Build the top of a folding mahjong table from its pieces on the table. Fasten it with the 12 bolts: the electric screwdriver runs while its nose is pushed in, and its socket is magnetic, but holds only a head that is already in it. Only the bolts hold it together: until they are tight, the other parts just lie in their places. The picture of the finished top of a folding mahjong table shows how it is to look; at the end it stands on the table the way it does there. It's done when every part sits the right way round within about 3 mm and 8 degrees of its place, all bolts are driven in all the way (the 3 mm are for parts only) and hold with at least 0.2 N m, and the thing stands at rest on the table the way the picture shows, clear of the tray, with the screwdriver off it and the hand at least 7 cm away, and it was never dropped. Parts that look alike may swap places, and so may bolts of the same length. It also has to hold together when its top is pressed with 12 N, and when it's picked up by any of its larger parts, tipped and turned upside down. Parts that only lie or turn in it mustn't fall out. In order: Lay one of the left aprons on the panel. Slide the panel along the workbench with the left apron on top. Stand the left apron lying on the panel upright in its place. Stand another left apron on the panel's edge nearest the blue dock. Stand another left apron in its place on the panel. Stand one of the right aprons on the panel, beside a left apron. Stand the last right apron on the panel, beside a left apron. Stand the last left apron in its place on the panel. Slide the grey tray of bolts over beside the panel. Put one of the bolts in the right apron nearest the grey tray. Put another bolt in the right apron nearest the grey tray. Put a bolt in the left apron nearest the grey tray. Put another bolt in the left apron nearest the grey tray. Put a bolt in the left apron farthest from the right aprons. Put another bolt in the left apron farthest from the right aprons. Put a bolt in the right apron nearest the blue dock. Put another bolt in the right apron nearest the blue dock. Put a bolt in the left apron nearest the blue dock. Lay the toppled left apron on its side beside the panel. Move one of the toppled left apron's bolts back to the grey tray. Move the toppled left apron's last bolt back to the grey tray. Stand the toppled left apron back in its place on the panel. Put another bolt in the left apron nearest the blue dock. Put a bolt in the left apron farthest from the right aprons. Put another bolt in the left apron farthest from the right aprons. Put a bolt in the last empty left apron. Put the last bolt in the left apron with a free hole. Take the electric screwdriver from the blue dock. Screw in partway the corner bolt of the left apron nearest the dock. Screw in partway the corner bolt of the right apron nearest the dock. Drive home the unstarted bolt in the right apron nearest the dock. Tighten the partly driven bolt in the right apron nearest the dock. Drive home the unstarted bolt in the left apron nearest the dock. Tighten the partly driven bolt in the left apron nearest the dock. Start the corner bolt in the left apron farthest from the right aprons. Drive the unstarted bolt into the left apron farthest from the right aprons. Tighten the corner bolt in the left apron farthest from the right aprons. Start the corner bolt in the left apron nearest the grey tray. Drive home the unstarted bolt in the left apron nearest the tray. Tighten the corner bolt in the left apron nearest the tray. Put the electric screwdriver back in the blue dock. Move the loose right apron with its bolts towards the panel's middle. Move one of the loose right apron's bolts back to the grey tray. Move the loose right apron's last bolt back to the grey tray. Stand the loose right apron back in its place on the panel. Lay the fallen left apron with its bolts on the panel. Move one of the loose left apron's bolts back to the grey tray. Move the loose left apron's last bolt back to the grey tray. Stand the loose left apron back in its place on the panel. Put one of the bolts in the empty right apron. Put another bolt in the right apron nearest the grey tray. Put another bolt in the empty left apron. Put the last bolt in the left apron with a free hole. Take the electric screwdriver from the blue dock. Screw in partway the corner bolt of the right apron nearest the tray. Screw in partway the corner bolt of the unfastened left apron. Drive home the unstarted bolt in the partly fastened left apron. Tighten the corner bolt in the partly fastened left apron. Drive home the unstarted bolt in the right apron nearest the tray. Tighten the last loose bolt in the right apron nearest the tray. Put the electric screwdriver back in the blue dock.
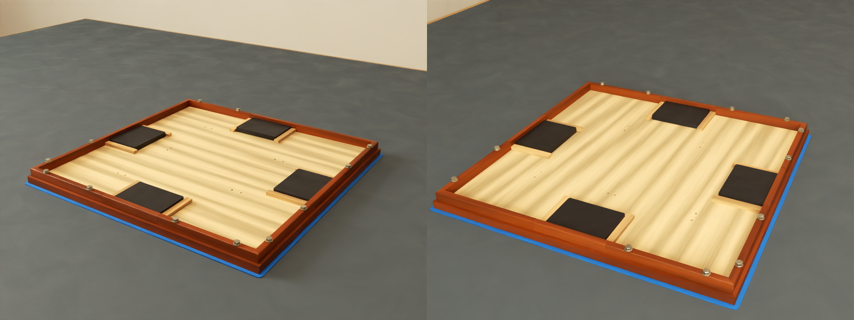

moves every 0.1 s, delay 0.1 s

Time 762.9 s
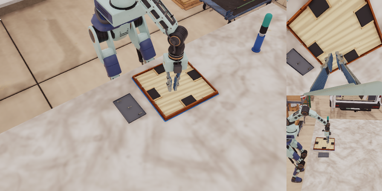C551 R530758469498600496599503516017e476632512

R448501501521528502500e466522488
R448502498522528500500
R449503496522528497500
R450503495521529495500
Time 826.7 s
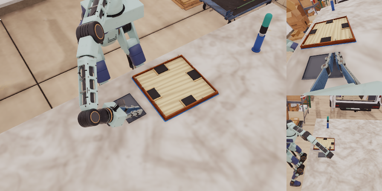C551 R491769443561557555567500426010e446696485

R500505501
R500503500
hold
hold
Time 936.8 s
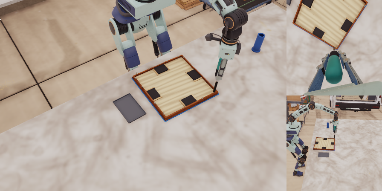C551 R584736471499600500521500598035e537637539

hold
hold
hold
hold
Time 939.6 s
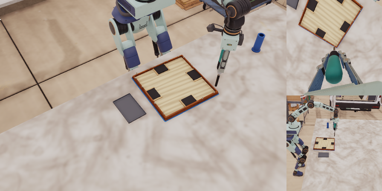C551 R584724472500600500521500598035e536633542

R500500500
hold
hold
hold
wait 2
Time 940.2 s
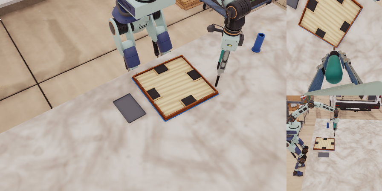C551 R584725471499600500521500598035e536633542

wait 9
R498499499500501500500
R494501497500505500500
R487505493500510500500
R481508489500515500500
R476510486500519500500
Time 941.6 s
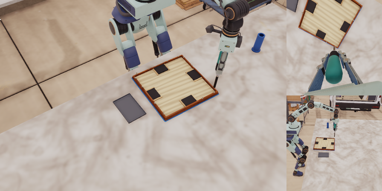C551 R580727469499600500532500595035e534634540

R475511485500521500500
R478511487500518500500
R484510490499513500500
R492506495499507500500
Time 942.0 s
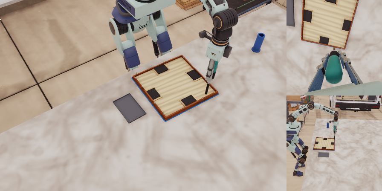C551 R571731464500600501555500584035e532636538

R497503499
R499501500500501500500
hold
R500499500
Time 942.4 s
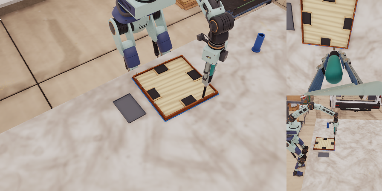C551 R569734462500600500560500580035e532637537

hold
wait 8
R500500500
R500502500
R500503501
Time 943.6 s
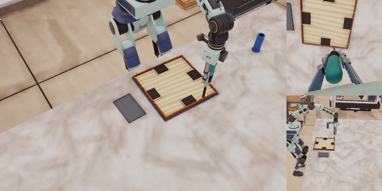C551 R569734462500600500560500580035e532637537

R499501501
hold
hold
R499500500
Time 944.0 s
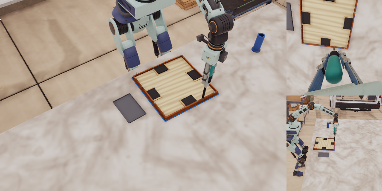C551 R569735462500600500560500580035e532637537

hold
R499500500
hold
hold
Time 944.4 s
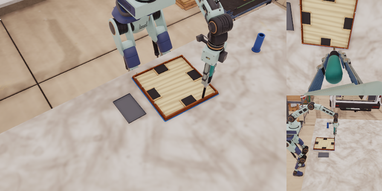C551 R569735462500600500560500580035e531637537

hold
hold
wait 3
R499499500
R499496500
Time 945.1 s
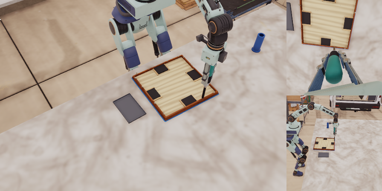C551 R569735462500600500560500580035e531637537

R500492500
R501486500
R502482499
R503483498
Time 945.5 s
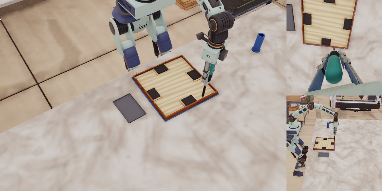C551 R569730462500600500560500580035e531636538

R503489498
R502495498
R501497499
hold
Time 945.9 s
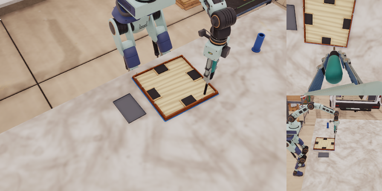C551 R570727461500600500560500580035e532636538

hold
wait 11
R499500500
R499501500500502500500
R498504501500505500500
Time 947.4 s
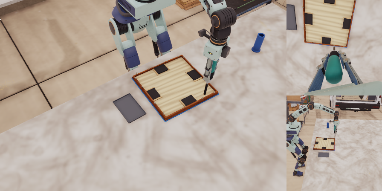C551 R570728461500600500561500580035e532636538

R498508502500508500500
R498510502500509500500
R498509501500508500500
R499507501500506500500
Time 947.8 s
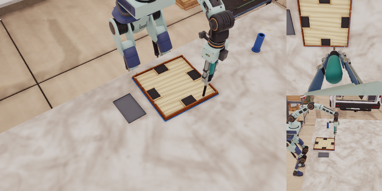C551 R569732462500600500570500571035e532636537

R500505501
R500502500
hold
hold
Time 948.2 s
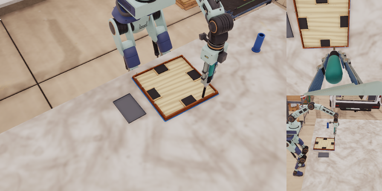C551 R569734462500600500572500569035e532637537

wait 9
R500500501
R500502500
R500502500
hold
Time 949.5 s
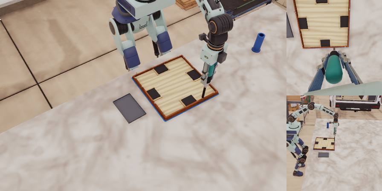C551 R569735462500600500572500569035e532637537

hold
R500499501
hold
R500499501
